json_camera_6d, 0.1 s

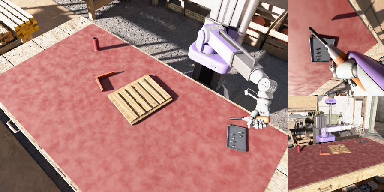R 549 166 1132, -58 74 -33, 47 64 60, 0, tips 36 65 102, 19 31 73, 6 29 74, -8 26 69, -20 27 69. Base. Camera 1092, 0 -63 -77
{"arm": {"position": [0.549, 0.166, 1.132], "rotation": [-0.660, -0.192, 0.727, 0.474, 0.644, 0.600], "gripper": 0.000, "thumb": [0.036, 0.065, 0.102], "index": [0.019, 0.031, 0.073], "middle": [0.006, 0.029, 0.074], "ring": [-0.008, 0.026, 0.069], "little": [-0.020, 0.027, 0.069]}, "base": [0.000, 0.000, 0.000]}

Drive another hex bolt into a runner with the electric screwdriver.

{"arm": {"position": [0.570, 0.169, 1.145], "rotation": [-0.758, -0.194, 0.622, 0.441, 0.550, 0.709], "gripper": 0.000, "thumb": [0.034, 0.070, 0.099], "index": [0.021, 0.030, 0.061], "middle": [0.006, 0.029, 0.072], "ring": [-0.009, 0.029, 0.053], "little": [-0.017, 0.027, 0.053]}, "base": [0.000, 0.000, 0.000]}
